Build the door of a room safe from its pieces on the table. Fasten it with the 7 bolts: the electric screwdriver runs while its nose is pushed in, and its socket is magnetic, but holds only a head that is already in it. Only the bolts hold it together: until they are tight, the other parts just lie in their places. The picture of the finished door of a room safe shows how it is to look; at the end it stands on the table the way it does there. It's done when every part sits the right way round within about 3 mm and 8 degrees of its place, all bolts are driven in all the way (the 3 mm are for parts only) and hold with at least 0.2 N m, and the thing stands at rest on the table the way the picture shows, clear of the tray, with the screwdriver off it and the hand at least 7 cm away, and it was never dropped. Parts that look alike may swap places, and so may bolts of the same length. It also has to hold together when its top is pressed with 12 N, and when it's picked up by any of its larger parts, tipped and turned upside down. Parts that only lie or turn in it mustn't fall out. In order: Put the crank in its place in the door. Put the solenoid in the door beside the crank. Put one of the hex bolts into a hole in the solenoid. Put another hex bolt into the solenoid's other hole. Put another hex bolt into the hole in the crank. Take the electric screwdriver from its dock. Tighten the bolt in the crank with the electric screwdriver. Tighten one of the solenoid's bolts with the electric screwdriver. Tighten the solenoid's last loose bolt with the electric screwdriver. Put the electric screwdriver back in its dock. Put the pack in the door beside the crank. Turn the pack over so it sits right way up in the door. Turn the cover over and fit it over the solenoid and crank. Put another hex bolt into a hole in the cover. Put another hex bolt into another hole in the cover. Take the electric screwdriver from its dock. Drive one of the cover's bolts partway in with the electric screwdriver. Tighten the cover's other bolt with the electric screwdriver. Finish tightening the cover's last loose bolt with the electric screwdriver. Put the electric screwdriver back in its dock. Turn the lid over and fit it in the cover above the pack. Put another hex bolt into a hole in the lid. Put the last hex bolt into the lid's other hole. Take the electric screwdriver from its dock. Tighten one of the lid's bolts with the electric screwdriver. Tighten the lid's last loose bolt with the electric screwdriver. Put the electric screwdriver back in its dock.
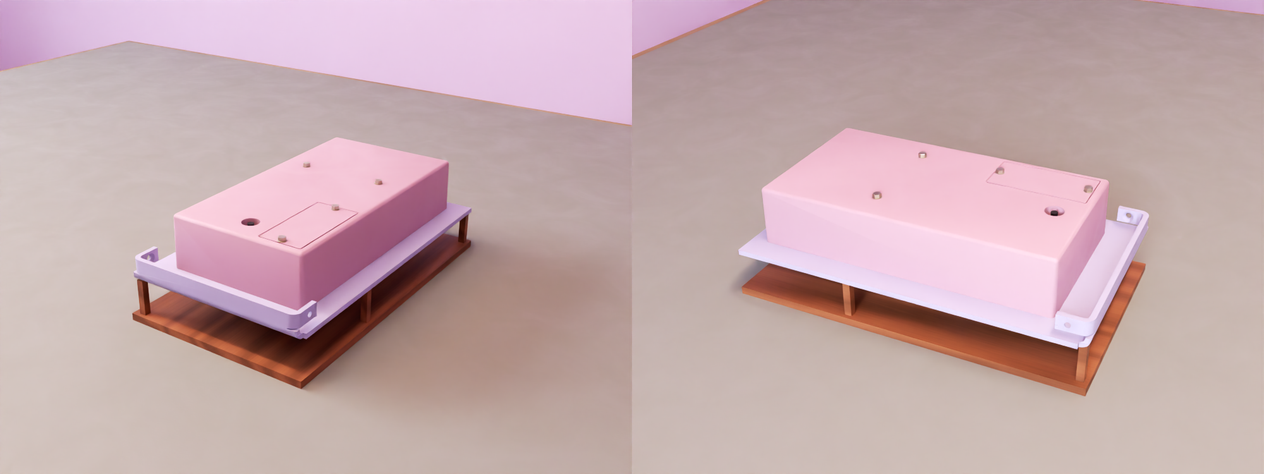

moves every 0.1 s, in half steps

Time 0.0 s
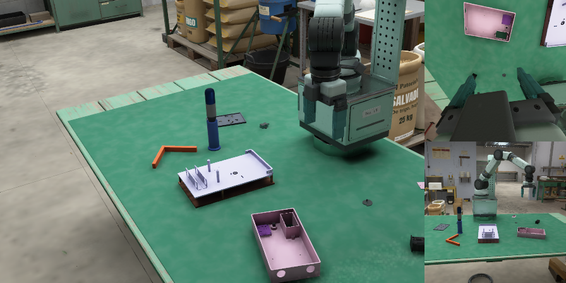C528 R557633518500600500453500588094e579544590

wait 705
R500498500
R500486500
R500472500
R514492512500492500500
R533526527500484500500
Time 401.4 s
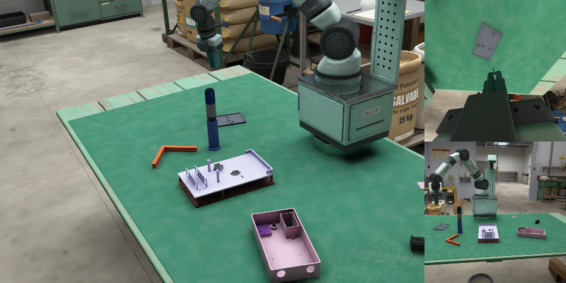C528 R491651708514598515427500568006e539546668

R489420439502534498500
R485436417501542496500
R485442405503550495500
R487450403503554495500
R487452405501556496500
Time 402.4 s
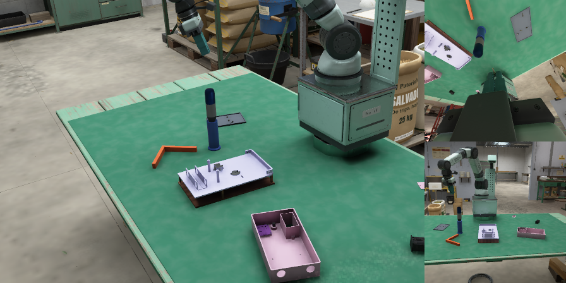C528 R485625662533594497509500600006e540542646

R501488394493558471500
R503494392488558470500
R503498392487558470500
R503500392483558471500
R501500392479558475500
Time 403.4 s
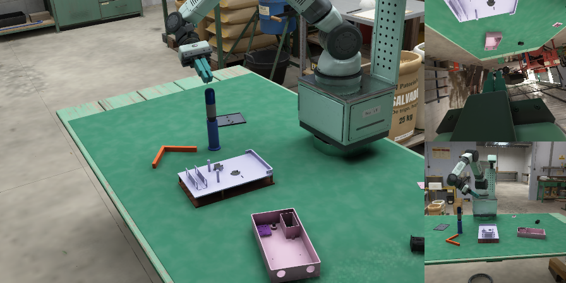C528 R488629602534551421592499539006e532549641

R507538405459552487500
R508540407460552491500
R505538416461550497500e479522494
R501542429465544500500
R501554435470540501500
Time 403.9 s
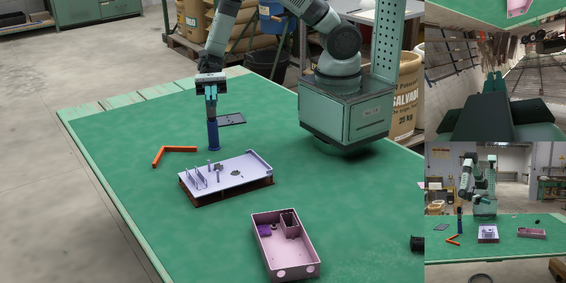C528 R489639579497517402600500497006e527554640

R501570451476532502500
R503590471484520503500
R504604487492510501500
R501608496498504500500
R502602500
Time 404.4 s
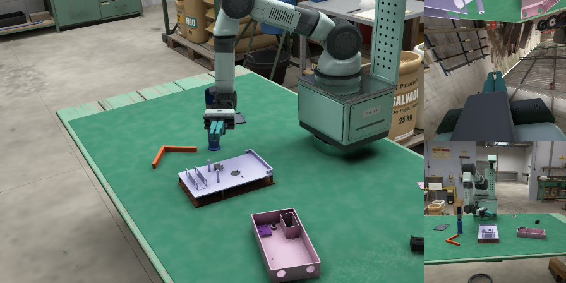C528 R489664573484507402599500484006e512577638

R500588500e470580489
R500574500
R502562498
R500548500
R500536500
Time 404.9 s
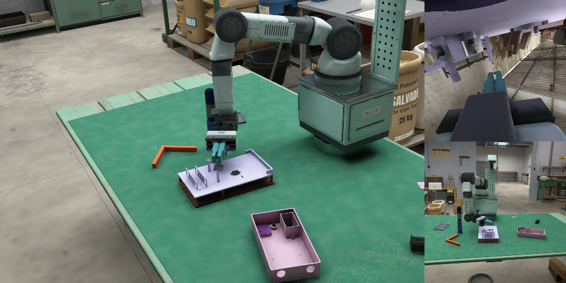C528 R489681573484507402599500484006e506595636

R500522500
hold
hold
hold
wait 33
R500504500501502494500
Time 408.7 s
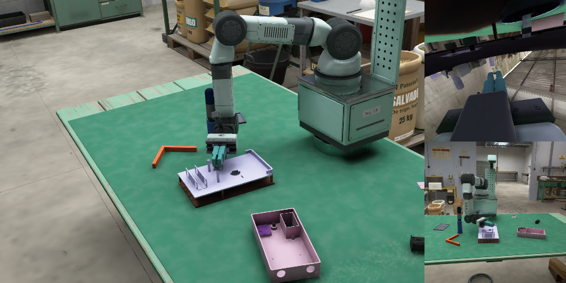C528 R489683573484507402599500484006e506598636

R498508500502502487500
hold
R500502500499500496500
hold
hold
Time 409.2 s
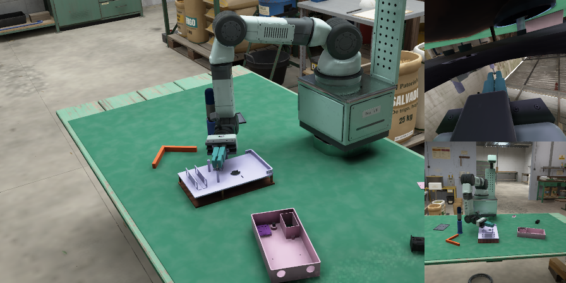C528 R489684573483509402598494483006e506598637

hold
hold
Re499500516
hold
hold
R500500500
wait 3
R500500500500500502500
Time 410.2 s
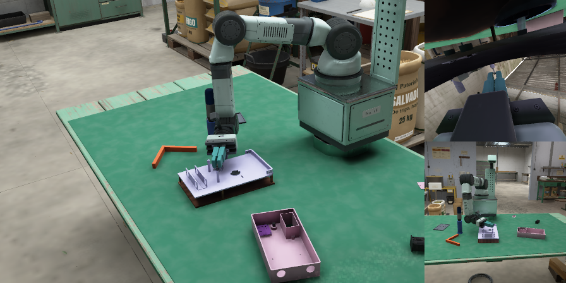C528 R489684573483509402598494483006e505598639

R500502500
hold
R500502500
R500502500
R500504500
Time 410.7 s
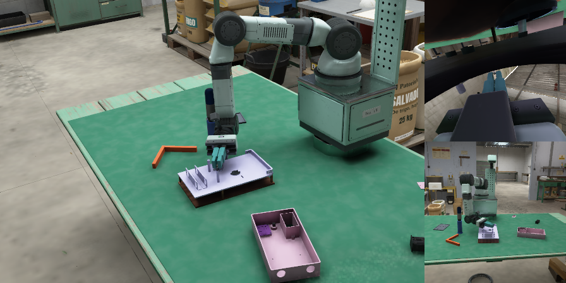C528 R489685573483509402598495483006e505598639

hold
R500502500
R500502500
R500502500
R500502500
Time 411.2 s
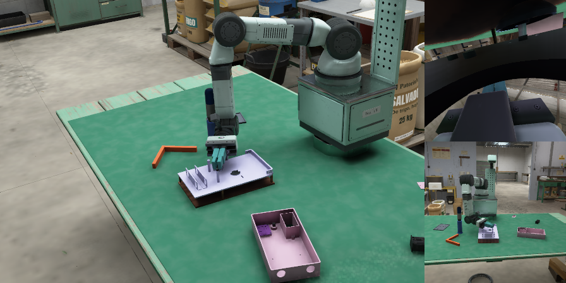C528 R489685573483509402598495483006e505599639

R500502500
R500502500
R500504500
hold
hold
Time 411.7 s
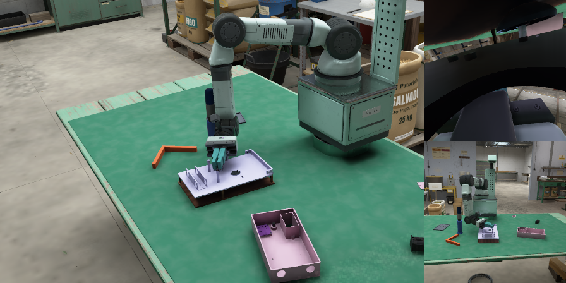C528 R489685573483508402598495483006e505600639

hold
hold
R500502500
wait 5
Re497510574
hold
hold
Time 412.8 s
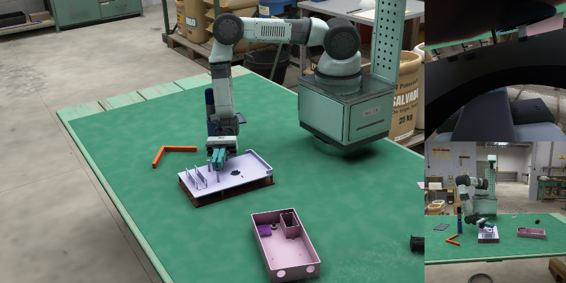C528 R489685573483508402598494483006e505601648

R500502500
hold
hold
R500502500502500500514
R500502500502500500508
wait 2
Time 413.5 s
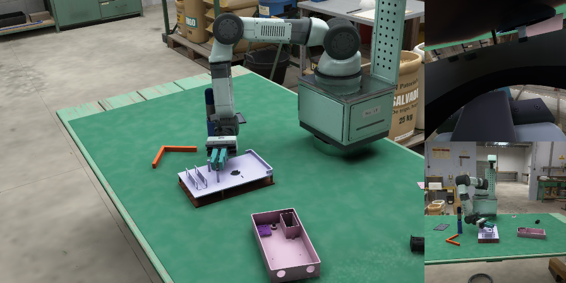C528 R489686573483509402598495483014e505601648

hold
hold
hold
hold
hold
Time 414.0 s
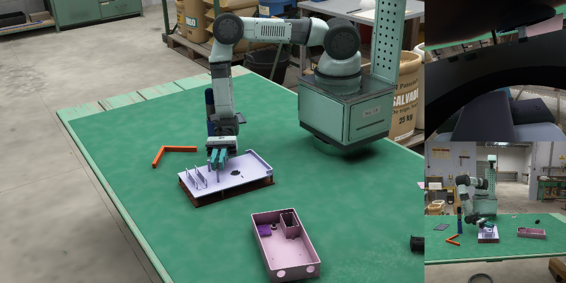C528 R489686573483509402598495483014e505601648

hold
hold
hold
hold
hold
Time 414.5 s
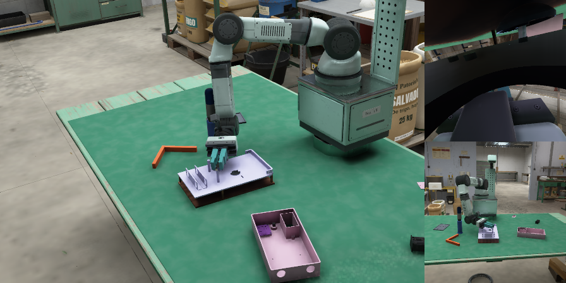C528 R489686573483509402598495483014e505601648

hold
hold
hold
hold
hold
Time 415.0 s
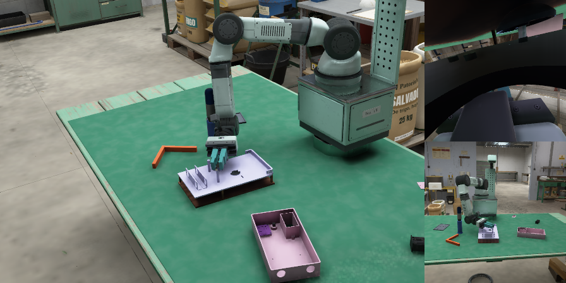C528 R489686573483509402598495483014e505601648

hold
hold
hold
hold
hold
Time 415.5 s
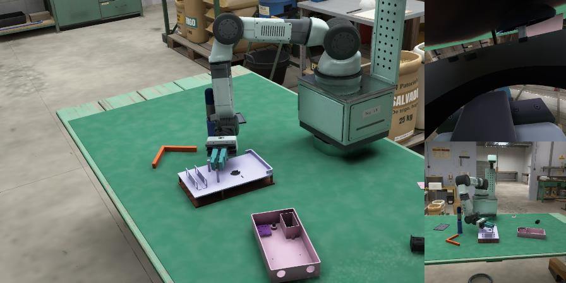C528 R489686573483509402598495483014e505601648

hold
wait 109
R501492504
R501474508
R502468510505502495500
R501478506516504487500
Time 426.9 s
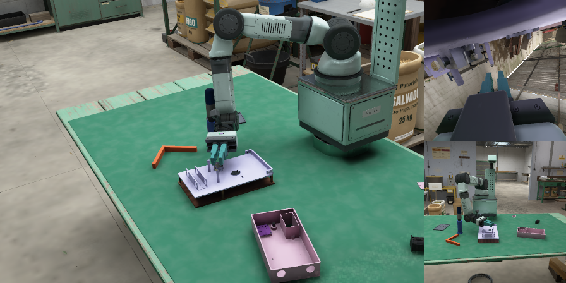C528 R489682574483511402598494482014e506596649

R500490500523504482500
R499500496527504479500
R499506496529504479500
R499508496531502480500
R499508496533502480500
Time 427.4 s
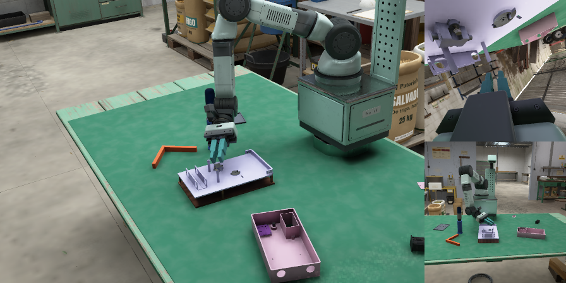C528 R489681574483534408595482476014e511580642

R499508496533502480500
R500506498533504480500
R502506498533504482500
R502506498534502484500
R500508500534500484500
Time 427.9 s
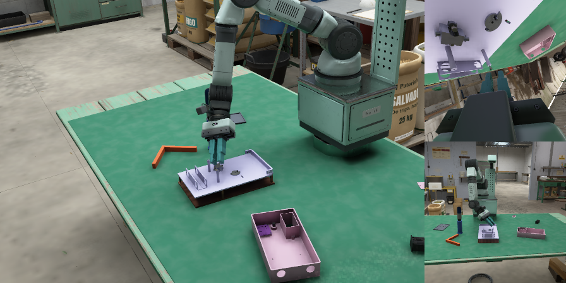C528 R489683573491565425590473466014e518568632

R500506500534500484500
R500504500534500486500
R500504502534500486500
R502504500536500485500
R502504500536500487500
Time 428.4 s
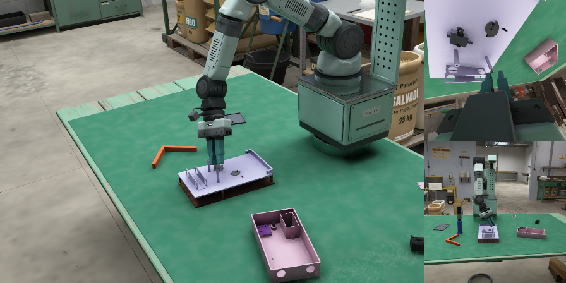C528 R490685573502586449587473458014e526563617

R502504500536500487500
R500504502536500487500
R502504502536498487500
R502502502537496489500
R500502502535496490500
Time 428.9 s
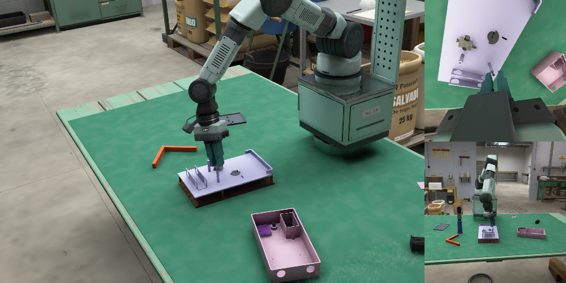C528 R490685573512597480585479451014e536567595

R501500504535496490500
R503500504537496489500
R503500504537494491500
R501500504537492491500
R500498502535494492500
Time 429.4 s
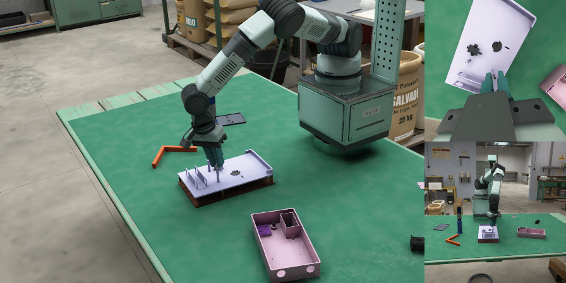C528 R490685574521597513586488450014e541578582

R502496502537492491500
R501496504535492492500
R500498502533492490500
R500498502531492492503
R500498502527492493500
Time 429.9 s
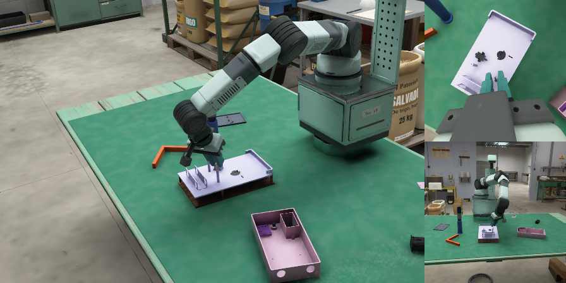C528 R490684575526586544589497454014e541594575

R500498502521494494500
R498500500519496495500
R498504500514496498500
R500512500508498499500
R500512500
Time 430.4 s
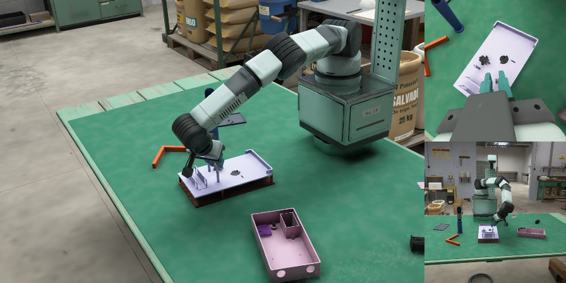C528 R490685575527577558591500458017e540604573

hold
hold
hold
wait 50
R500502500500498500496
R500504500
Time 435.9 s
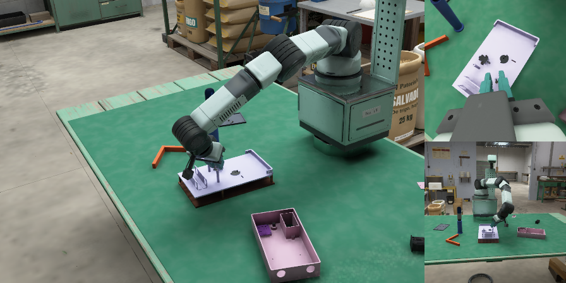C528 R490686575527577558591500458014e540604573

R500508500
R498510500
R498510500
hold
hold
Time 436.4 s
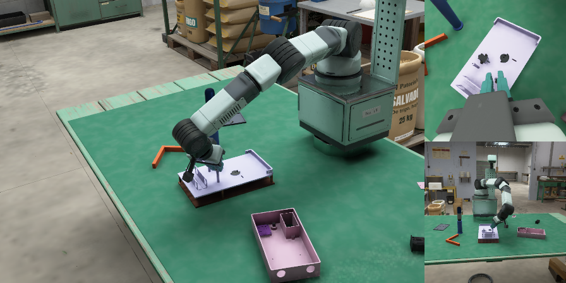C528 R490688575527577558591500458013e539606573

R500500500500500500487
hold
hold
hold
hold
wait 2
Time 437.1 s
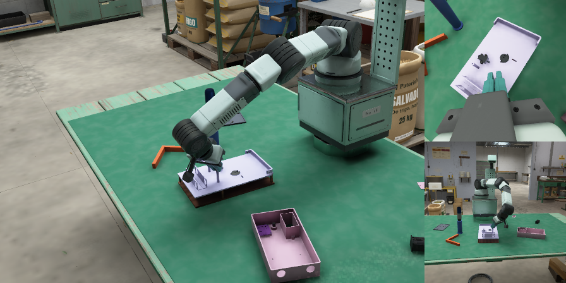C528 R490688575527577558591500458006e539606573

hold
hold
hold
hold
hold
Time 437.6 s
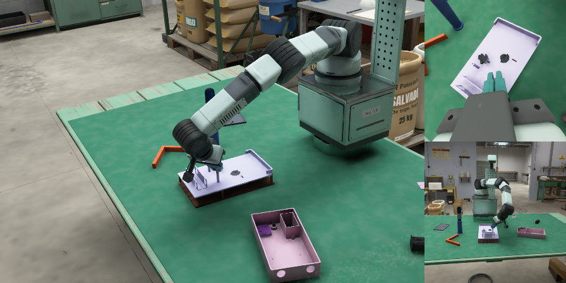C528 R490688575526577558591500458006e540606573

hold
hold
hold
hold
hold
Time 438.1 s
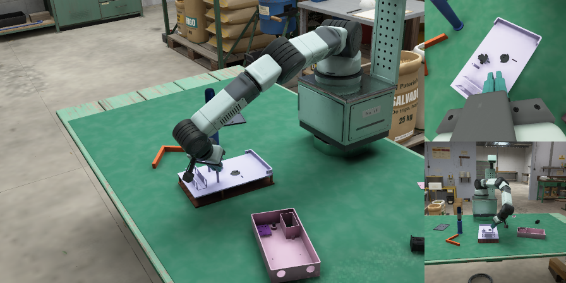C528 R490688575526577559591501458006e540606573

R500498498498500498500
R500498498492500501500
R500498500487500506500
R500498500483500509500
R502498500483500507500
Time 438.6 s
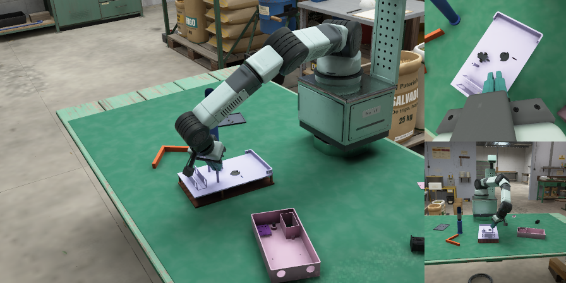C528 R490688575523583550591500458006e541600573

R502500502483500507500
R502502502481500507500
R502502502481500507500
R500502502483500509500
R500502502481500509500
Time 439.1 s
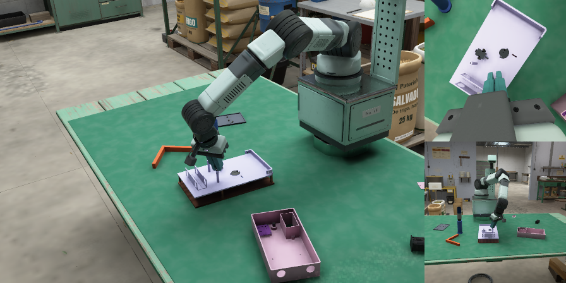C528 R490688576516592536591500458006e544589574

R500500502481500509500
R500500502481500509500
R500500502481500509500
R502500502481500507500
R500500502479500508500
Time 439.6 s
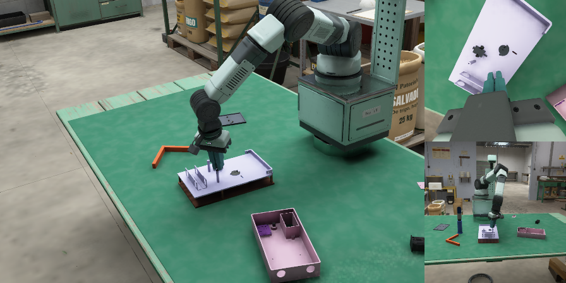C528 R491688576509598519591500458006e545578578

R500502502479500510500
R502502502483500509500
R500500502491500504500
hold
hold
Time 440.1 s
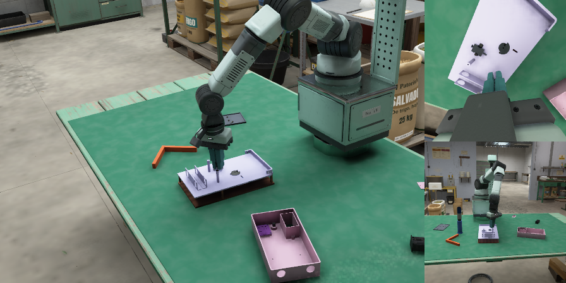C528 R491689577504600509591500458006e544572582

hold
hold
hold
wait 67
R502490500
R502474502500502500500
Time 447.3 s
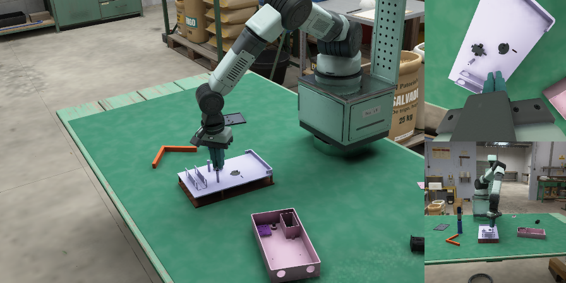C528 R491687577504600509591500458006e545572583

R507476505500510500500
R514492510500520500500
R521506513500528500500
R525512516500532500500
R525512516500534500500
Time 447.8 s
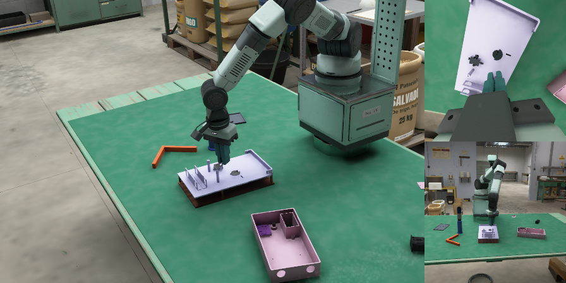C528 R496687580506600508579500439006e547569583

R523512516500534500500
R523514516500536500500
R523514514500536500500
R523512514500534500500
R521512515500530500500
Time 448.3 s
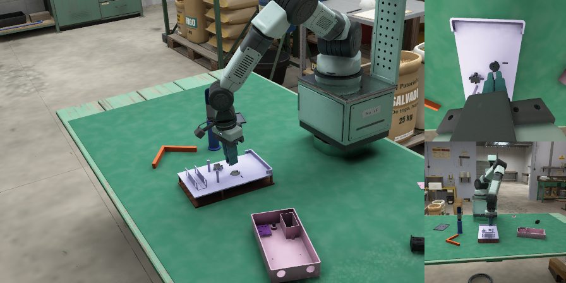C528 R502690584508600505555500417006e549568582

R521510515500528500500
R519508515500526500500
R512514512500520500500
R509524506500512500500
R506526501500506500500
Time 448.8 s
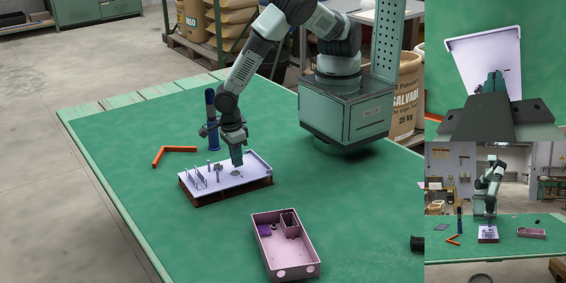C528 R506694587509600504540500408006e548569582

R502524500500504500500
R498514500
hold
hold
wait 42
R500502500
